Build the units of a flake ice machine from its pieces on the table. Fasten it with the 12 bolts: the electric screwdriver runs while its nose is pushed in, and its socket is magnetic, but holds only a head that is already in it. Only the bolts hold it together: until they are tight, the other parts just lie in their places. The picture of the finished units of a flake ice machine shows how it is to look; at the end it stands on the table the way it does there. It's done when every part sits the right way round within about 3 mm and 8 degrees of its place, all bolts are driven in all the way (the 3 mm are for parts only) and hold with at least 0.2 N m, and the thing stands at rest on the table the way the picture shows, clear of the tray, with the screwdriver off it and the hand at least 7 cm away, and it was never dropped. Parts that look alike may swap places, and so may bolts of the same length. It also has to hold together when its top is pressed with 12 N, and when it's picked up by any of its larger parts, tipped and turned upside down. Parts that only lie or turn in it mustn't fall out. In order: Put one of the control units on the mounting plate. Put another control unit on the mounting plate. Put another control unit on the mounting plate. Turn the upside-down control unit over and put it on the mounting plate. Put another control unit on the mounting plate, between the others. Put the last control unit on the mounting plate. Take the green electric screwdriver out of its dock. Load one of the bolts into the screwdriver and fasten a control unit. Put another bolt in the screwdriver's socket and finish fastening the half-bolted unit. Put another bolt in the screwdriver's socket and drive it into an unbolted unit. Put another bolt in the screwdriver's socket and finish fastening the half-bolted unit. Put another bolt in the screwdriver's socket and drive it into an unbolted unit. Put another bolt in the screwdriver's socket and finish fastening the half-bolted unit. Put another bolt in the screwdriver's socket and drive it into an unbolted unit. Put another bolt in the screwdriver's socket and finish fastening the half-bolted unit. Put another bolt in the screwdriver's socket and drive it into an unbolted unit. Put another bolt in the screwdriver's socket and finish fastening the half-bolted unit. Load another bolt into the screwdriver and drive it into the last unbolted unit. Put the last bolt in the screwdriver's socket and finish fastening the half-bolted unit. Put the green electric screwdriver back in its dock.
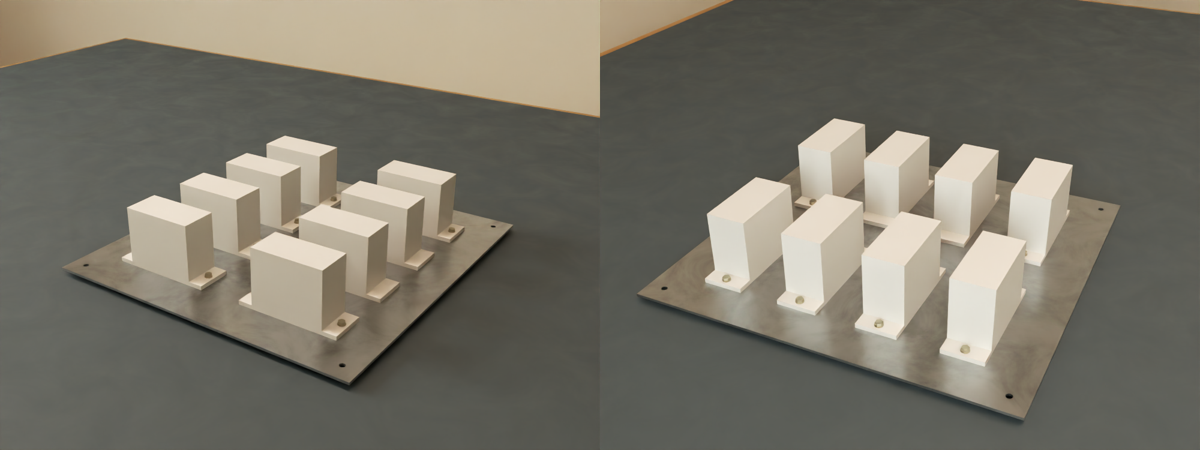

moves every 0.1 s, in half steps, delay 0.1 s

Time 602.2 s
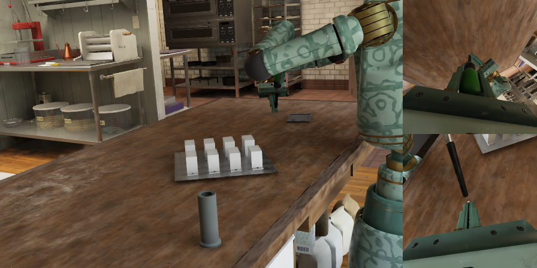C515 R566604709496570429400498503002e635550728 L565567682500582558452450572034e538542586

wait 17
L502502500502500500500
L502506502
L502506506502498502500
L502506508
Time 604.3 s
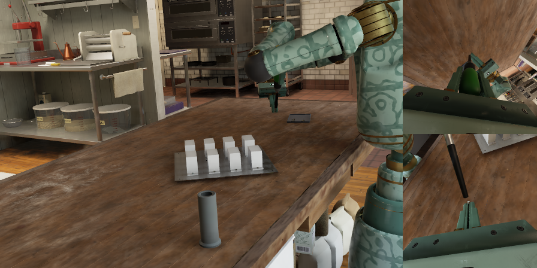C515 R566605709497570429400498502002e635550728 L565568683500581558452449571034e538542586

L502504506
L500502502
L500502500
L502502500
